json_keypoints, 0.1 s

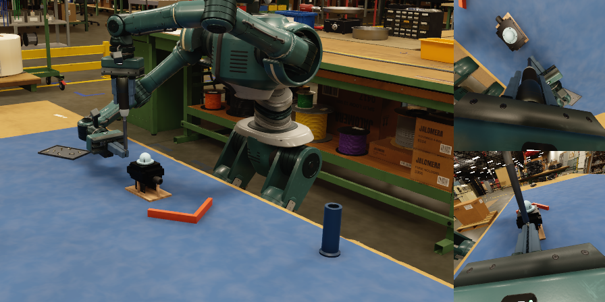R 463 -51 849, -5 99 -13, 100 5 0, 2. L 460 -42 1008, 0 1 -100, 64 -77 -1, 34. Base. Camera 1268 1432 1377, -60 -74 -30, -78 62 2
{"right": {"points": [469.1, -169.8, 864.0, 451.9, -51.5, 848.7, 473.7, -50.4, 848.6]}, "left": {"points": [460.8, -42.8, 1128.3, 477.7, -62.6, 1008.0, 442.9, -21.1, 1008.5]}, "base": [0.0, 0.0, 0.000]}

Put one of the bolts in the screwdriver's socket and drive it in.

{"right": {"points": [468.9, -169.8, 864.2, 452.6, -51.4, 848.9, 472.5, -50.4, 848.8]}, "left": {"points": [460.7, -42.7, 1127.3, 466.4, -50.8, 1007.3, 454.5, -34.5, 1007.3]}, "base": [0.0, 0.2, 0.000]}
